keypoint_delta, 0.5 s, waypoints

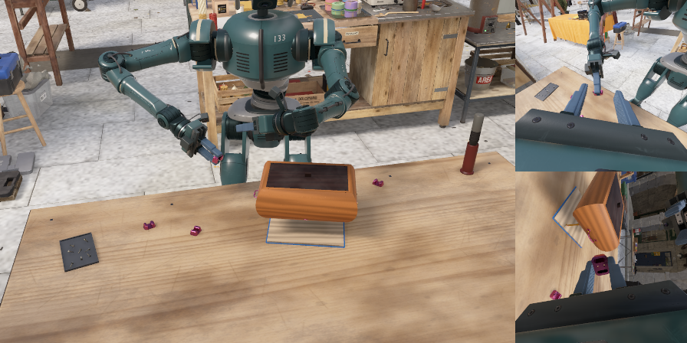R -147 784 1355, 73 39 -56, 30 -92 -25, 25. L -46 659 1303, -74 38 56, 67 31 68, 48. Base. Camera 994, -1 53 85, 100 3 0

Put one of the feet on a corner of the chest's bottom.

R524481494525368473503409506 L491504500498488506494477500
